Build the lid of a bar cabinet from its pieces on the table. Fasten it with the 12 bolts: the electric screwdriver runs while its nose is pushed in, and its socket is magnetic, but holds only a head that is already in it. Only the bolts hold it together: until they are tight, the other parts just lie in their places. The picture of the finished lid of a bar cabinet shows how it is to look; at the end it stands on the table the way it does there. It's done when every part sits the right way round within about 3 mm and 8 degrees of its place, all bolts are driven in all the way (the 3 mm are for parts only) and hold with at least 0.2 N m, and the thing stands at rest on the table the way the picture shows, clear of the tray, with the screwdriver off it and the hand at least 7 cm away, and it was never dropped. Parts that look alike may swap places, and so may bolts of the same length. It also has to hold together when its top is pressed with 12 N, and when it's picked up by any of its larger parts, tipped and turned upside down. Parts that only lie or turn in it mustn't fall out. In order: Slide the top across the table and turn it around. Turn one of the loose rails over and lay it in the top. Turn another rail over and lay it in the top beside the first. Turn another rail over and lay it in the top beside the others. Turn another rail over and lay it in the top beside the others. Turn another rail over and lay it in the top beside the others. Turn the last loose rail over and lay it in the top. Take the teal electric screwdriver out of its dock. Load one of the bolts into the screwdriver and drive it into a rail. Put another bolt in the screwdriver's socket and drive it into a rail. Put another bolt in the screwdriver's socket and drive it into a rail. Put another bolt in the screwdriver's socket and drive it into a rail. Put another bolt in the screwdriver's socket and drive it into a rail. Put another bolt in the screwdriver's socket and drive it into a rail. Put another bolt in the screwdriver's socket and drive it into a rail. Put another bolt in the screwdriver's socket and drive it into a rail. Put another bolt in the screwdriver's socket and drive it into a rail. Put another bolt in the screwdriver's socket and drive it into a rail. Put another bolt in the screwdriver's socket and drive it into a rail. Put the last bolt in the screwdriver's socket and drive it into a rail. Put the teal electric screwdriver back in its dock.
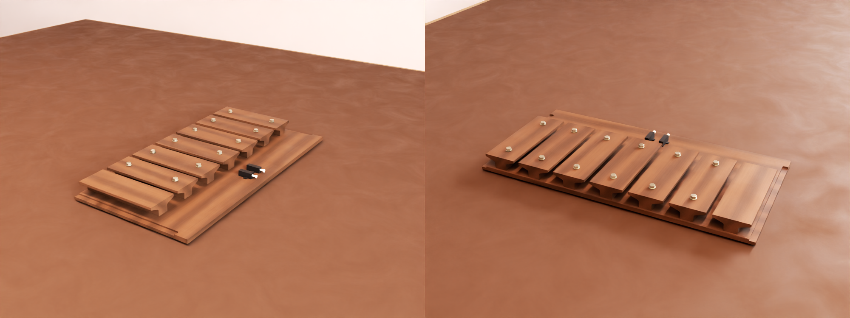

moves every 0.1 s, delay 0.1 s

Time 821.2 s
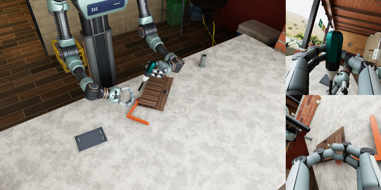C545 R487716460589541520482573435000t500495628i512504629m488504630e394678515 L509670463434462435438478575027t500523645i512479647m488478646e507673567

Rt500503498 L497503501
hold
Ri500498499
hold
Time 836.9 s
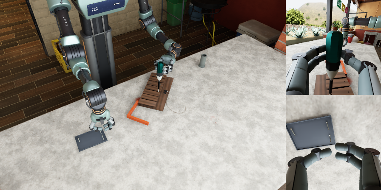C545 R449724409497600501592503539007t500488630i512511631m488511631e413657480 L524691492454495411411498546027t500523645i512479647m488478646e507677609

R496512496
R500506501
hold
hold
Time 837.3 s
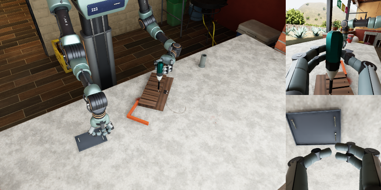C545 R448728408495600499590505543007t500488630i512511631m488511631e414656479 L524691492454495411411498546027t500523645i512479647m488478646e507677609

hold
hold
hold
hold
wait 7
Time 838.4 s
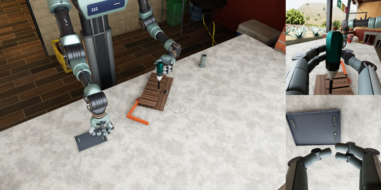C545 R448728408495600499590505543007t500488630i512511631m488511631e414656479 L524691492454495411411498546027t500523645i512479647m488478646e507677609

hold
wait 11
L499499500
L498500500
L497500499
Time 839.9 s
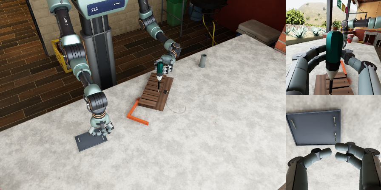C545 R448728408495600499590505543007t500488630i512511631m488511631e414656479 L524691492454495411411498546027t500523645i512479647m488478646e507677608

L496501498
L495501497
L496501498
L497500499
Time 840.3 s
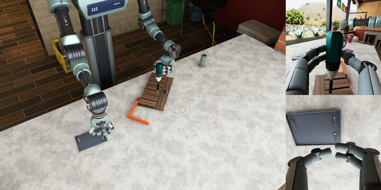C545 R448728408495600499590505543007t500488630i512511631m488511631e414656479 L523692491454495411411498546027t500523645i512479647m488478646e506678607

L498500500
L499502501
L499503501500500499500
L499502501
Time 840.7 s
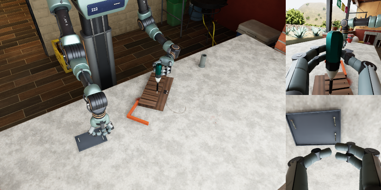C545 R448728408495600499590505543007t500488630i512511631m488511631e414656479 L522694490454495411411498546027t500523645i512479647m488478646e505678606

L499502501
L500504501
L499498501
L500497501
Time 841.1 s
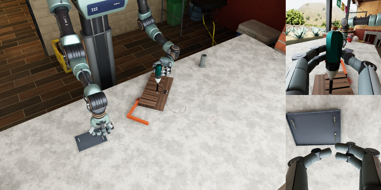C545 R448728408495600499590505543007t500488630i512511631m488511631e414656479 L522695490454495411411499546027t500523645i512479647m488478646e505678606

hold
hold
hold
hold
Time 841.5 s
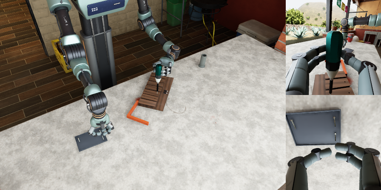C545 R448728408495600499590505543007t500488630i512511631m488511631e414656479 L522694490454496411411499546027t500523645i512479647m488478646e505678606

hold
hold
hold
hold
hold
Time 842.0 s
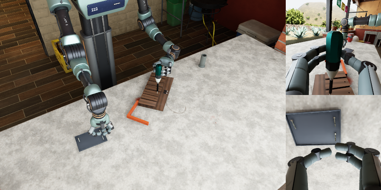C545 R448728408495600499590505543007t500488630i512511631m488511631e414656479 L522694490454496411411499546027t500523645i512479647m488478646e505678606

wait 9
L499499501
hold
hold
L500498501
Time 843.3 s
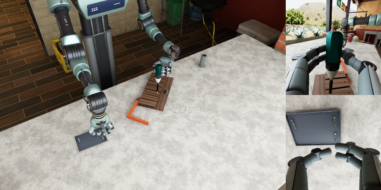C545 R448728408495600499590505543007t500488630i512511631m488511631e414656479 L522694490454496411411499546027t500523645i512479647m488478646e505678606

L500496500
L499496500
L497496501i500524489
L496498502
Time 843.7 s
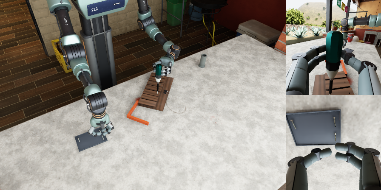C545 R448728408495600499590505543007t500488630i512511631m488511631e414656479 L522694490454496411411499546027t500523645i512479647m488478646e505678607

L498499502
L499501502t500474489i500524490
L501502501
L500503501
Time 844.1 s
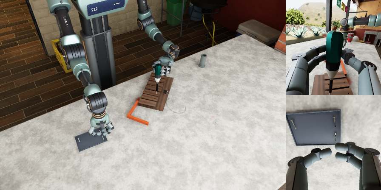C545 R448728408495600499590505543007t500488630i512511631m488511631e414656479 L521694491454496411411499546027t500523645i512479646m488479646e504678607

L499504501
L499498501
hold
hold
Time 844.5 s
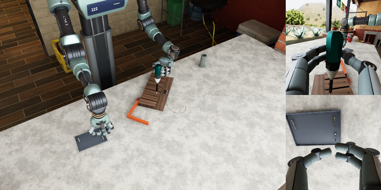C545 R448728408495600499590505543007t500488630i512511631m488511631e414656479 L521694491454496411411499546027t500523645i512479646m488479646e505678607

hold
hold
hold
hold
hold
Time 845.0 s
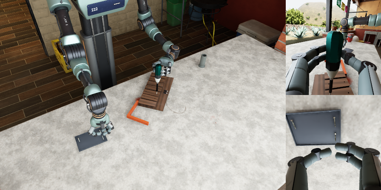C545 R448728408495600499590505543007t500488630i512511631m488511631e414656479 L521694490454496411411499546027t500523645i512479646m488479646e505678607

hold
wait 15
L500497500
hold
L500496502
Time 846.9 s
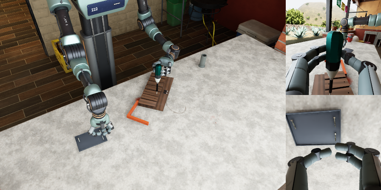C545 R448728408495600499590505543007t500488630i512511631m488511631e414656479 L522694490454496411411499546027t500523645i512479646m488479646e505678606

L499497504
L499499503
L499501501
L499502501
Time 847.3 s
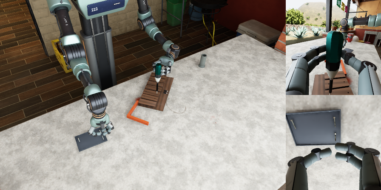C545 R448728408495600499590505543007t500488630i512511631m488511631e414656479 L522694491454496411411499546027t500523645i512479646m488479646e505678607

L499503501
L499504501
L499504500
L499505501i500523491
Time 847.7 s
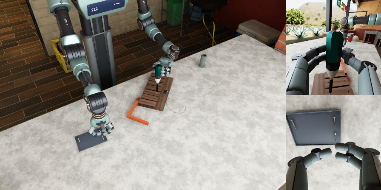C545 R448728408495600499590505543007t500488630i512511631m488511631e414656479 L521696491454496411411499546027t500523645i512479646m488479646e504678606

L500505501
L500504500
L500504500
L499498501
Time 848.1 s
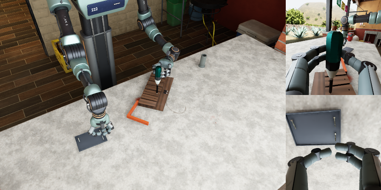C545 R448728408495600499590505543007t500488630i512511631m488511631e414656479 L522698491454495411411499546027t500523645i512479646m488479646e505678605

hold
hold
hold
hold
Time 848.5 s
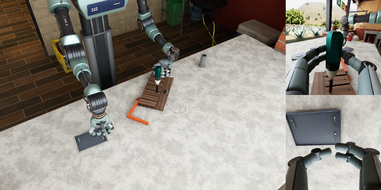C545 R448728408495600499590505543007t500488630i512511631m488511631e414656479 L522698491454496411411499546027t500523645i512479646m488479646e504678606

hold
hold
L500499501
L500501501
L499503501
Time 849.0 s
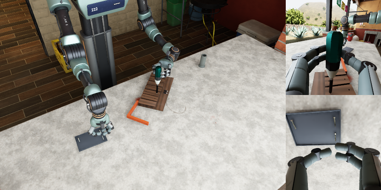C545 R448728408495600499590505543007t500488630i512511631m488511631e414656479 L522698491454496411411499546027t500523645i512479646m488479646e505678606

L499505501
L499505501500500500500
L500504500
L501504500
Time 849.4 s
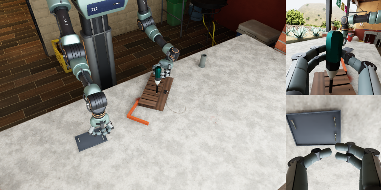C545 R448728408495600499590505543007t500488630i512511631m488511631e414656479 L521699491454495411411499546027t500523645i512479646m488479646e505678605

hold
L500504502
hold
L500505503
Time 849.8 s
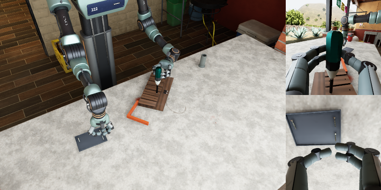C545 R448728408495600499590505543007t500488630i512511631m488511631e414656479 L522699491454495411411499546027t500523645i512479646m488479646e505678604

hold
L499504502
L498504502
L498505502
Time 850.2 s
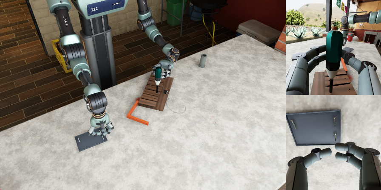C545 R448728408495600499590505543007t500488630i512511631m488511631e414656479 L522699491454494411411499546027t500523645i512479646m488479646e505678605

hold
L499504501
hold
L500505500
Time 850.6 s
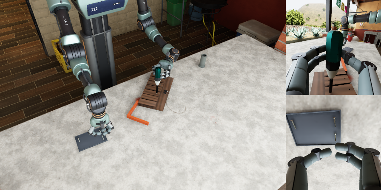C545 R448728408495600499590505543007t500488630i512511631m488511631e414656479 L521699491454494411411499546027t500523645i512479646m488479646e504678604

hold
hold
hold
L500505502
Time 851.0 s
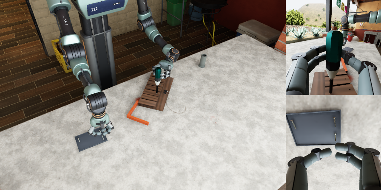C545 R448728408495600499590505543007t500488630i512511631m488511631e414656479 L521700490454494411411499546027t500523645i512479646m488479646e505678604

hold
hold
hold
L500505503
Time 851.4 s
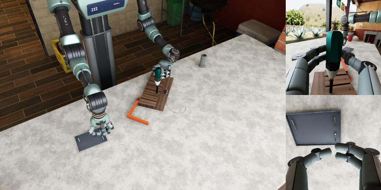C545 R448728408495600499590505543007t500488630i512511631m488511631e414656479 L522700490454494411411499546027t500523645i512479646m488479646e505678604

hold
hold
L499505502
hold
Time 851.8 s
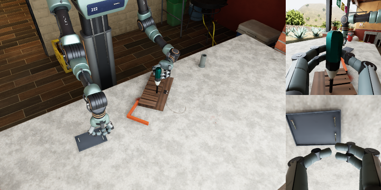C545 R448728408495600499590505543007t500488630i512511631m488511631e414656479 L522700491454494411411499546027t500523645i512479646m488479646e505678604

hold
L500505502
hold
L500505502
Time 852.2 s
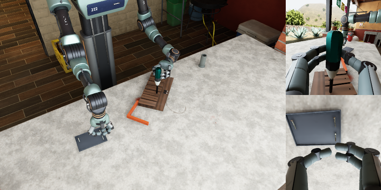C545 R448728408495600499590505543007t500488630i512511631m488511631e414656479 L522700491454494411411499546027t500523645i512479646m488479646e505678604

hold
hold
L499505502
hold
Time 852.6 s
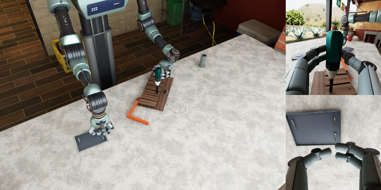C545 R448728408495600499590505543007t500488630i512511631m488511631e414656479 L522700491454494411411499546027t500523645i512479646m488479646e505678604

hold
L500505502
hold
hold
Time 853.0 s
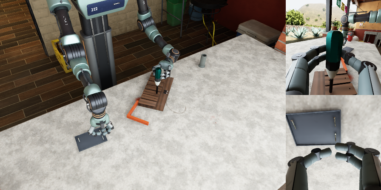C545 R448728408495600499590505543007t500488630i512511631m488511631e414656479 L522700491454494411411499546027t500523645i512479646m488479646e505678604

L499505502
hold
hold
L500505502
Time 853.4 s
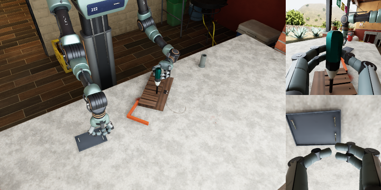C545 R448728408495600499590505543007t500488630i512511631m488511631e414656479 L522701491454494411411499546027t500523645i512479646m488479646e505678604

hold
hold
L499505502
hold
